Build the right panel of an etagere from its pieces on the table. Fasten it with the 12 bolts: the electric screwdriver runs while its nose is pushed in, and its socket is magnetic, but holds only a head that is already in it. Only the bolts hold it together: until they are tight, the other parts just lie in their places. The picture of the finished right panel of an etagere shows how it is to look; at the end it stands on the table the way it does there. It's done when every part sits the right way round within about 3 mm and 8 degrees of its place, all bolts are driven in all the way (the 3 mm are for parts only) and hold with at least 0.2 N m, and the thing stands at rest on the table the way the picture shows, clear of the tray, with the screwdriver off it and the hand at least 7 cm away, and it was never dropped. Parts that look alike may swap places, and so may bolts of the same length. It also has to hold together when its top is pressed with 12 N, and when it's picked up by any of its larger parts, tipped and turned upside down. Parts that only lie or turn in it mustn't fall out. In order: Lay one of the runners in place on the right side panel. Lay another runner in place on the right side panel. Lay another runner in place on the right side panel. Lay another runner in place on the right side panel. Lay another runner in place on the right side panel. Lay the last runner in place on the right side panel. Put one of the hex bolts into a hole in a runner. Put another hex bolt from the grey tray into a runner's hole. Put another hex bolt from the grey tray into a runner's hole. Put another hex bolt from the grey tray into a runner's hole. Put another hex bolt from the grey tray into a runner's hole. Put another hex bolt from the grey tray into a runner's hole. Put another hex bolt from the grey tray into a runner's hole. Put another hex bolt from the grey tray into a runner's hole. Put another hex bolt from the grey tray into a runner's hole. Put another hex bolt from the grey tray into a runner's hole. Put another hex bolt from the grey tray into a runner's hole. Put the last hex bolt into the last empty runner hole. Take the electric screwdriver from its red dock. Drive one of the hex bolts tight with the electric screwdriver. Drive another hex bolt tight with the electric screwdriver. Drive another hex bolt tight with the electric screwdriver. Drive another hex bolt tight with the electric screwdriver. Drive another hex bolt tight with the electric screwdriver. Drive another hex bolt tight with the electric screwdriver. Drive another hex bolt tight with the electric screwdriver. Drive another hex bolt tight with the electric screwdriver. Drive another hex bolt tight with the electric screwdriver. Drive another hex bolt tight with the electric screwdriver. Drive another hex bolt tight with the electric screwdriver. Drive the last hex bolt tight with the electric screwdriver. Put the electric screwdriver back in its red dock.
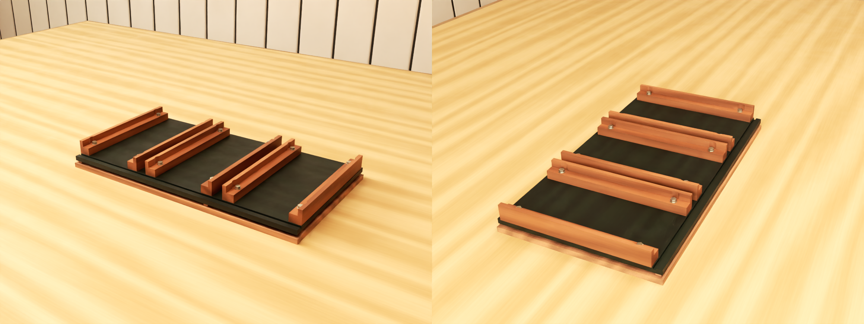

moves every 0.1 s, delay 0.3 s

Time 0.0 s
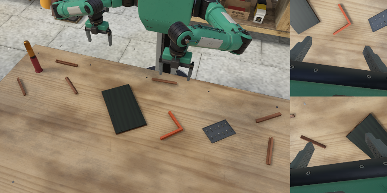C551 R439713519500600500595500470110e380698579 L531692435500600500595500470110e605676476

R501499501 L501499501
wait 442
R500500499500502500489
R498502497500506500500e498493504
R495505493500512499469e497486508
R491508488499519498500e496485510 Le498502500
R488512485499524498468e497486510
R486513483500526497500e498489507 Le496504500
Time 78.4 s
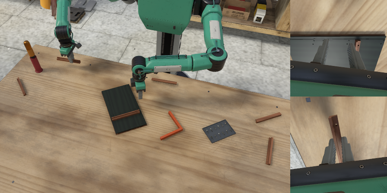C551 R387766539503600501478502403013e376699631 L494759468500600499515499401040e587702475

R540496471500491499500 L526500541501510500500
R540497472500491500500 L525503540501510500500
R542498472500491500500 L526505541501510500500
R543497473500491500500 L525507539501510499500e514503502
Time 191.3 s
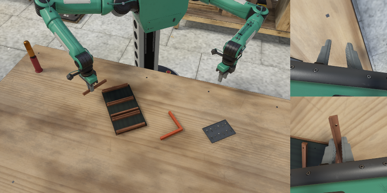C551 R427762477500600500434500575013e371674544 L609754490500600501579499562031e662700566

R540502494499515500500
R528501497500510500500
R513500500
R503499501500501499500
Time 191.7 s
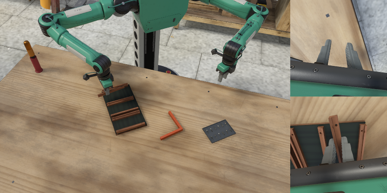C551 R449764473500600500457500590013e376693529 L609754490500600501579499562031e662700566

hold
hold
hold
hold
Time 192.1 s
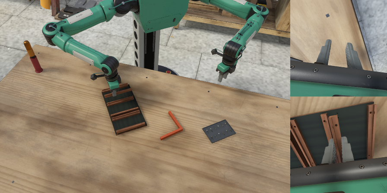C551 R456765472500600500466500594013e379700523 L609754490500600501579499562031e662700566

hold
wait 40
R501504502
R501511503
R500519503499500501500
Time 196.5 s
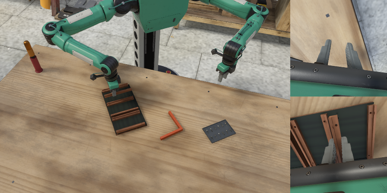C551 R456765472501600500466500594013e379699524 L609754490500600501579499562031e662700566

R500525503
R501523503
R501515502
R500508501
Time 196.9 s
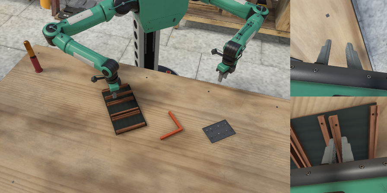C551 R456770472500600500466500594013e379701523 L609754490500600501579499562031e662700566

R500504501
R500503502
hold
hold
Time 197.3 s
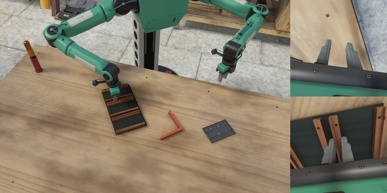C551 R456777472500600500466500594013e380703523 L609754490500600501579499562031e662700566

hold
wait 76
R500502502500500500514
R500502502500500500505
hold
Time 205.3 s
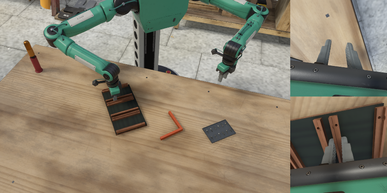C551 R456777472500600499466500594013e380703523 L609754490500600501579499562031e662700566

R501500500
R501499500
R500495500
R499489500
R500481501500500500500
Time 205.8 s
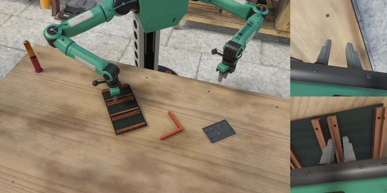C551 R456778473500600500466500594019e380703523 L609754490500600501579499562031e662700566

R500475501
R500473501
R500476501
R501486502
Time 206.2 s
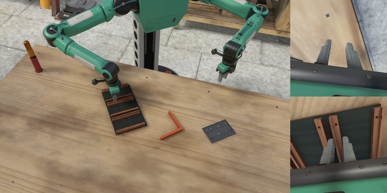C551 R456774472500600500466500594018e380702523 L609754490500600501579499562031e662700566

hold
R500499501
hold
hold
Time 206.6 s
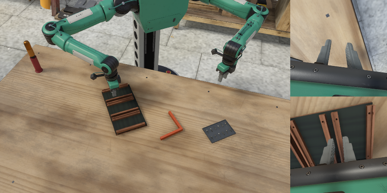C551 R456765473500600500466500594018e379699524 L609754490500600501579499562031e662700566

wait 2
R501498501 L500498501
R501493501e501495498 L500493501
R500485501e501486498 L501485501e499487499
R500478501e501480499 L501478502e499480499
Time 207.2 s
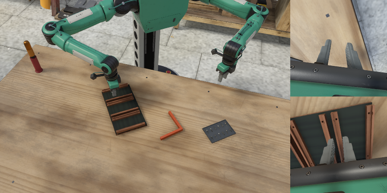C551 R456765472500600500466500594018e379699524 L609754490500600501579499562031e662700566

R500473502e501476498 L501474502e499475499
R500471501e501473498 L500472501e499472499
R500472501e501474498 L500473501e499473499
R501475501e502477499 L500475501e499476499
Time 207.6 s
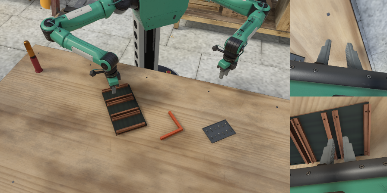C551 R456758472500600500466500594018e379694524 L609747490500600501579499562031e662695566

R501480501e502483499 L501480501
R500489502 L501489502
hold
hold
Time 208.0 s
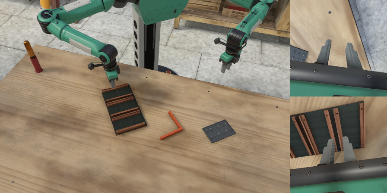C551 R456747472500600500466500594018e379682524 L609737490500600501579499562031e662683566

R501498500
hold
L500499501
hold
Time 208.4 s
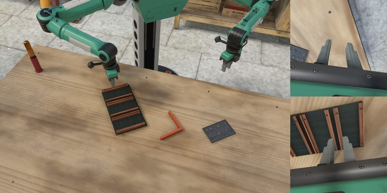C551 R456745472500600500466500594018e379679524 L609734490500600501579499562031e662680566

B500500499
B500501493
B500502485
B501502476
B501503467
B501504458
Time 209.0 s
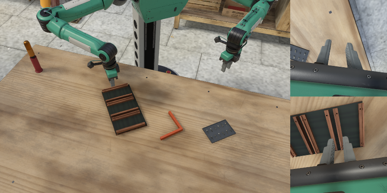C551 R456745473500600500466500594018e378680525 L608734489500600501579499561031e662680565

B501505451
B501505444
B501505438
B502506431
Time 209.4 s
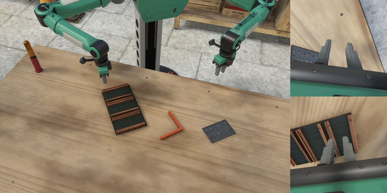C551 R443745479500600500476500597018e372680539 L597734481500600501585499553031e658680551

B502507426
B502508422
B502507422
B502507419
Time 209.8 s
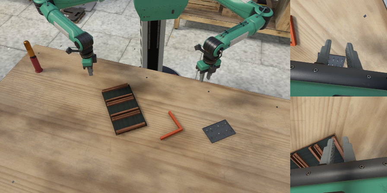C551 R422745496500600500494500600018e363680567 L573734469501600501593499537031e646680526

B502508418
B502508418
B502507419
B502507423
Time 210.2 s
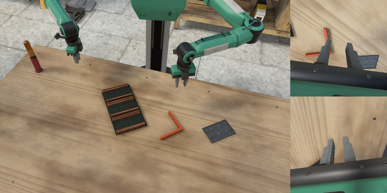C551 R400745521500600500518500598018e359680605 L540734459501600500599499513031e625680498

B501507426
B501507430
B502506436
B502505442
